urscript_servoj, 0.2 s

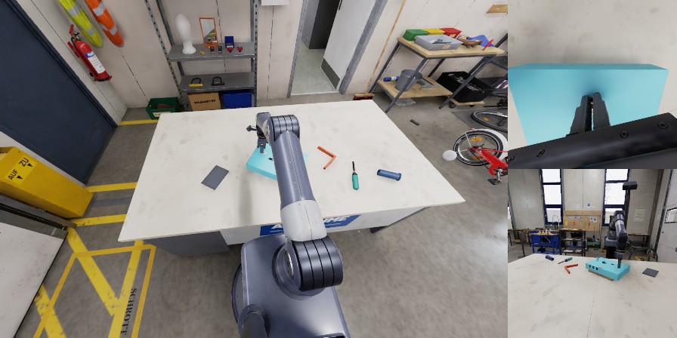R joints -2 79 37 0 64 107, 700 25 80, -1 0 -100, 97 -25 -1, 6. Torso joints 586. Base. Head -6 54. Camera 15 146 842, 58 -6 -81, -10 -99 0
servoj([-0.0394, 1.3826, 0.6435, -0.0023, 1.1203, 1.8675])
rq_move(241)
set_torso([0.586])
set_base([0.000, 0.000, 0.0000])
set_head([-0.1031, 0.9414])

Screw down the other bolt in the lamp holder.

servoj([-0.0375, 1.3765, 0.6536, 0.0047, 1.1063, 2.2524])
rq_move(209)
